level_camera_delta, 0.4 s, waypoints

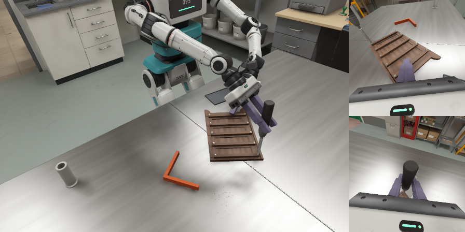R 269 532 559, 55 64 -53, -69 0 -72, 31. L 210 666 807, -49 57 -66, -80 0 60, 0. Base. Camera 703, -5 64 77, 100 8 0

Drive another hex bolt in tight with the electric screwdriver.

R501504500500500500469 L500511503502500499500 B500500500
